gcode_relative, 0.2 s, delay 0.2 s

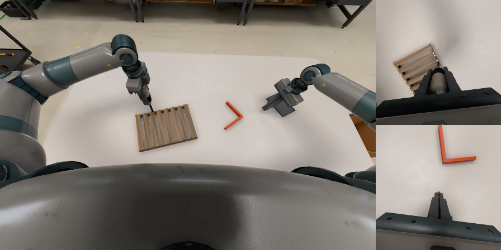R 531 -425 56, 1 23 -97, 93 35 9, 2. L 506 210 156, 0 1 -100, 100 -4 0, 36. Base. Camera 115 0 709, 42 1 -91, 2 -100 0

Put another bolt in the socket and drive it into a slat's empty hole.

T1 G91 G1 X-3.6 Y44.3 Z1.6 A4.2 B0.5 C-1.6 S4.4
T2 G91 G1 X0.0 Y0.0 Z0.0 A0.0 B0.0 C0.0 S0.4
